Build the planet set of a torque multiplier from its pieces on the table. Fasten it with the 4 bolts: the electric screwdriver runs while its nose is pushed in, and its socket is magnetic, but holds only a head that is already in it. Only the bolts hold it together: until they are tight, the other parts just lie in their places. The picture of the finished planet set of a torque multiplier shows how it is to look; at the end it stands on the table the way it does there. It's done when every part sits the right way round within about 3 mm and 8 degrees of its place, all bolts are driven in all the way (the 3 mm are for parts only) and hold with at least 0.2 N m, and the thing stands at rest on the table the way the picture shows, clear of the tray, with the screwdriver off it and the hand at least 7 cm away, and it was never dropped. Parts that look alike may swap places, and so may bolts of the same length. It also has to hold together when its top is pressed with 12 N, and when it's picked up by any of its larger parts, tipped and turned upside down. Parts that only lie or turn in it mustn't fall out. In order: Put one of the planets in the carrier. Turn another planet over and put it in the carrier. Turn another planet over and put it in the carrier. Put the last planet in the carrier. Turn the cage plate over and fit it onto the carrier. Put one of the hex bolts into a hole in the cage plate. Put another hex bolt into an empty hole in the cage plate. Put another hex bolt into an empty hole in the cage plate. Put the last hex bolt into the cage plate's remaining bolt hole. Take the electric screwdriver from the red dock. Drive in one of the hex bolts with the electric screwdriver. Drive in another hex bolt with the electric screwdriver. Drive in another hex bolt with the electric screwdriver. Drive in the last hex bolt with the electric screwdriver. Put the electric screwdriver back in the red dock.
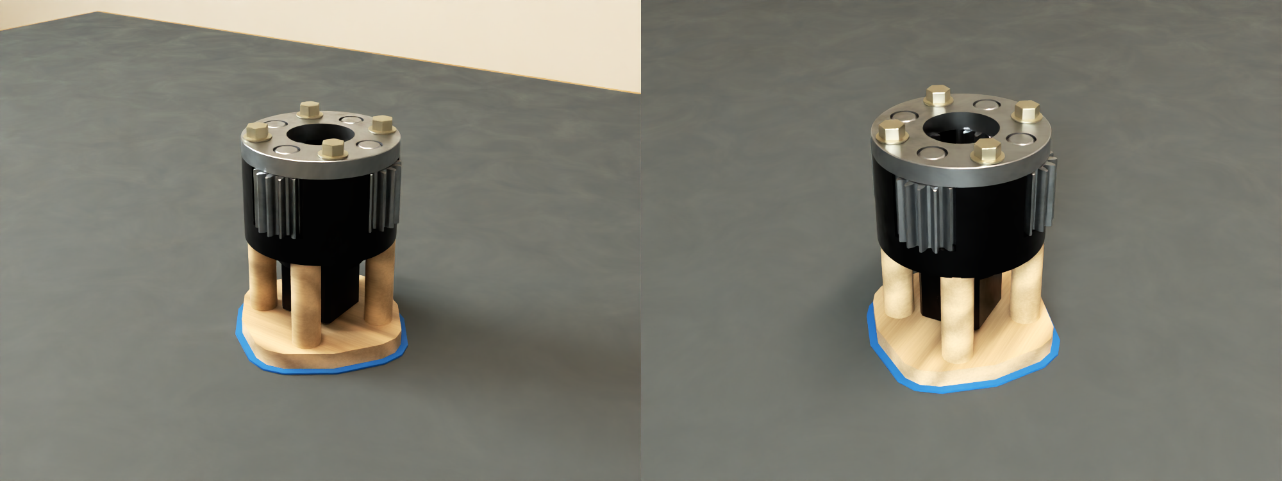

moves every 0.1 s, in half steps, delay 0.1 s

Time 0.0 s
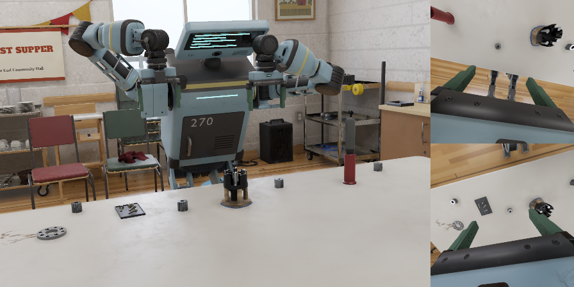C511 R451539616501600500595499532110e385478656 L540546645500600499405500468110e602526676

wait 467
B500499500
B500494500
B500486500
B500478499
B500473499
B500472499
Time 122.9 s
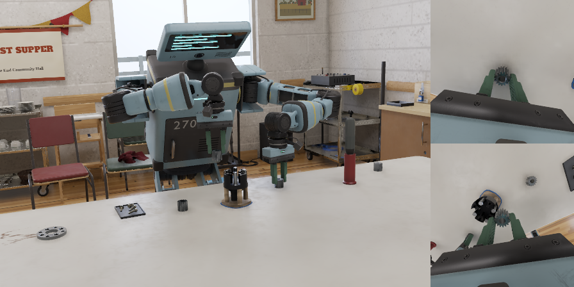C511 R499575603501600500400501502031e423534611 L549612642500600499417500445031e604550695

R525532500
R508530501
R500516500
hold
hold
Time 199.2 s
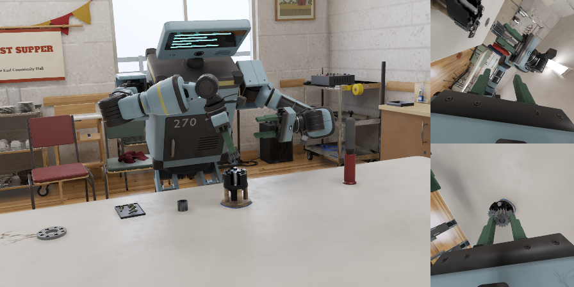C511 R508573600525597505502504400031e420535611 L528559626405500468511407466050e604572716

R501508490495506534500
R501510490495506532500
R504516489496504524500
R504524489497502514500
R503530492498502506500
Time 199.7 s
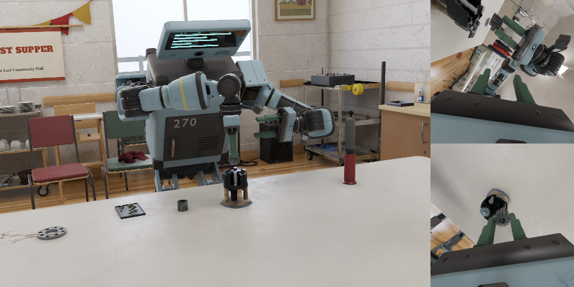C511 R509577597500600501497501400031e434531613 L528559626405500468511407466050e604572716

R501530498
R500516500
hold
R500500500
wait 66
R500502500
R500506500
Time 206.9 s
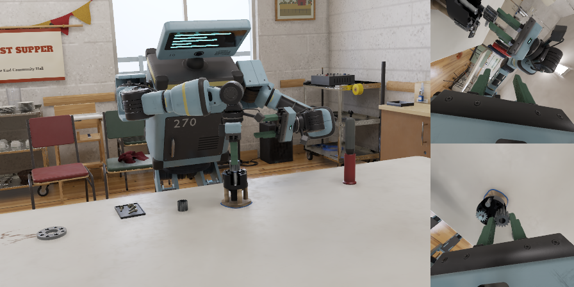C511 R509581596500600500496500400031e434533613 L528559626405500468511407466050e604572716

R500512500500498500500
R500514500
R500516500
R500520500
R500524500
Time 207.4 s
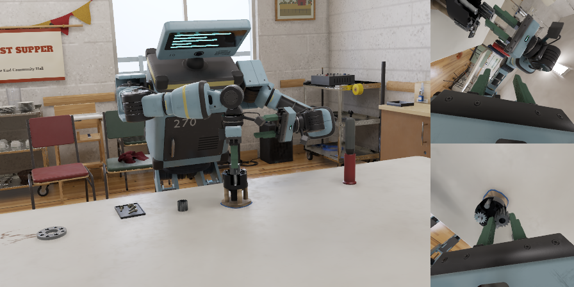C511 R509585596500600500497500400031e434535613 L528559626405500468511407466050e604572716

R499526502
R499526502
R499524502
R499520502
hold
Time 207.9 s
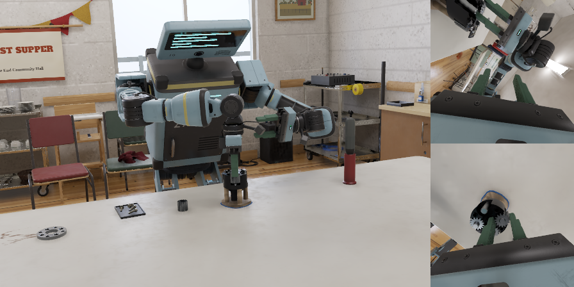C511 R509592596500600500497500400031e434539613 L528559626405500468511407466050e604572716

hold
hold
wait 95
R499500502500500500514
R499500502500500500509
hold
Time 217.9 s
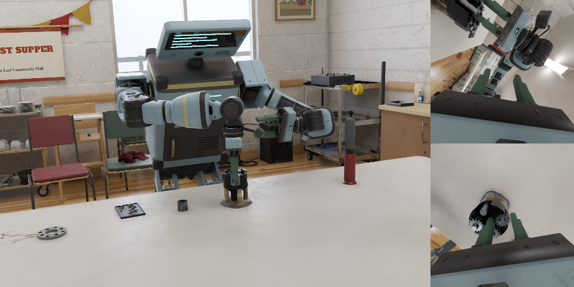C511 R509593596500600500497500400043e434539613 L528559626405500468511407466050e604572716

hold
hold
R501484498
R499464497500500500503
R484458497500492500500
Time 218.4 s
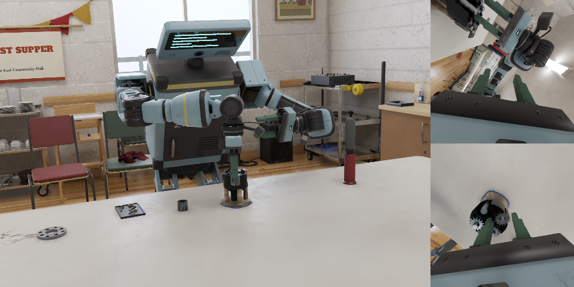C511 R509589596500600500497500400043e434537613 L528559626405500468511407466050e604572716

R463466496500482500505
R443486493500474500500
R430508493500468500506
R424520493502466501500
R422524493502464501504
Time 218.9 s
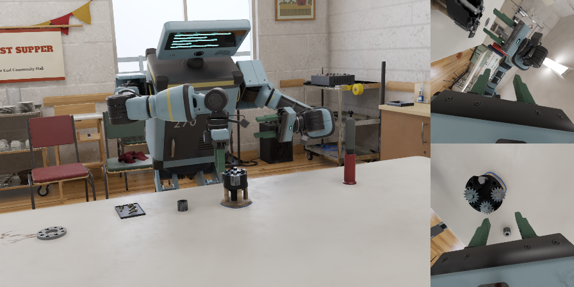C511 R495586595500600500519500402054e422536611 L528559626405500468511407466050e604572716

R420522492500464500500
R420522494500464500500e423504504
R426522494502464501500
R430522493502464501500
R443530494499474502500
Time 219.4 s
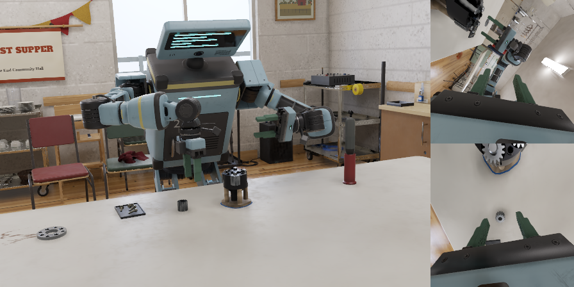C511 R472593593500600500555500416058e397539612 L528559626405500468511407466050e604572716

R458540494499484502500
R477542499500492500500
R492538499
R500524500
R500510500
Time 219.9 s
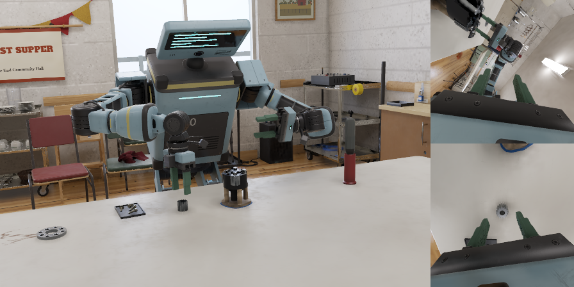C511 R466602592500600500561500421058e392543613 L528559626405500468511407466050e604572716

hold
hold
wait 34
R500506500
R500518500
R500526500
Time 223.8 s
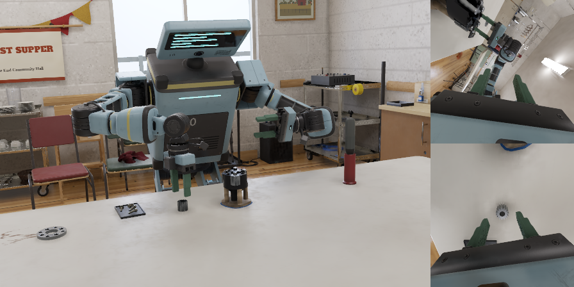C511 R466604592500600500561500421058e392544614 L528559626405500468511407466050e604572716

R500526500
R500524500
R500520500
R500516500
hold
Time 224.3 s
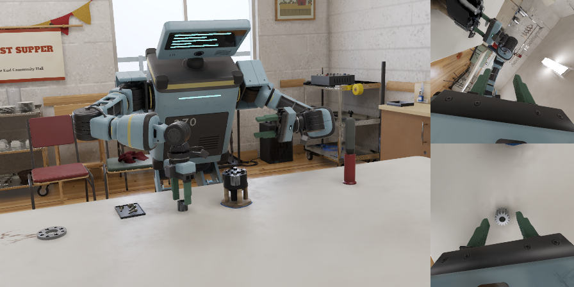C511 R466611592500600500561500421058e393547614 L528559626405500468511407466050e604572716

R500502500
R500500500500500500460
R500500500500500500460
R500500500500500500460
R500500500500500500461
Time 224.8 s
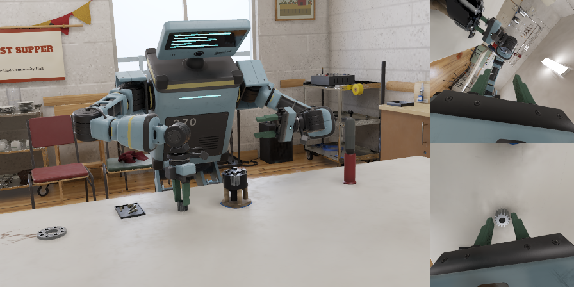C511 R466611592500600500561500421032e393548614 L528559626405500468511407466050e604572716

hold
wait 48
R500494500 L502500501
R502478501 L506502502504496495500
R506458502500498500500 L510506501506494487500
R518438504500494500500 L514506503508492477500
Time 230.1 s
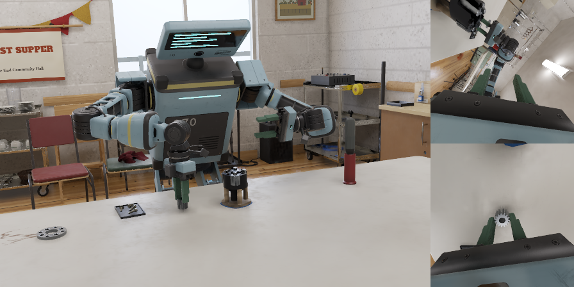C511 R467606592500600500561500421031e393546614 L529559626406505466508407464050e605569717

R530430506500488500500 L518508502510488472500
R539436509502478501500e535464489 L522508503510486470500
R549442512500468500500 L524508504510486470500
R556444515500466500500 L526508505510486470500
R561444514500466500500 L525508506511486468500
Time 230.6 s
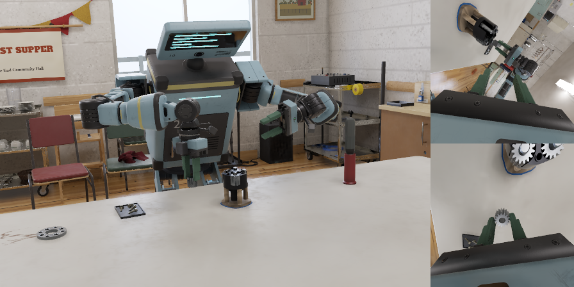C511 R478589595500600500577500437031e403537611 L535561627417534456487412455050e611556720

R561444514500466500500 L523508506511486468500
R559446512500466500500 L523508506510486470500e509458503
R560454510501466498500 L525508506510486470500
R564462511500466500500 L525506506510486470500
R571470515500466500500 L524504504510486470500
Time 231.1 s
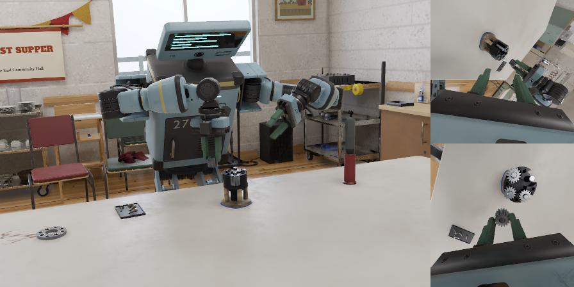C511 R495576598500600501594500465031e420530611 L542563628437560451470423444050e614546721

R580480519500466500500 L522504503509488473500
R582492519501466498500 L518502504506492481500
R575504517501468498500 L511502504504494489500
R553518512498478499500
R532528506498488499500
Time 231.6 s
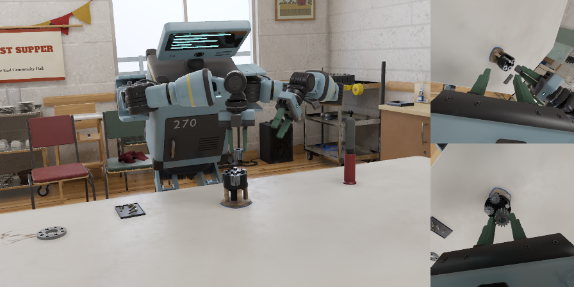C511 R515575603500600501600500494031e439529615 L546564629451572450463431438050e614543719

R513532500500494500500
R503528497
R500516500
hold
hold
